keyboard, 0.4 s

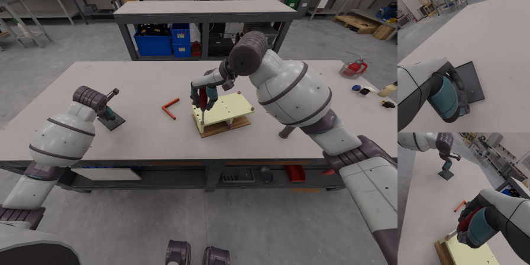R 19 380 422, -1 100 2, -83 -2 56, 22, tips 20 35 153, 33 77 155, 9 78 154. L -479 566 491, 12 99 6, 87 -8 -48, 2, tips 24 -42 133, 27 -75 136, 9 -55 93. Base. Head 8 54. Camera 600, 0 81 59, 100 0 0

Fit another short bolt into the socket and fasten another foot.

R> r1 s1 x15
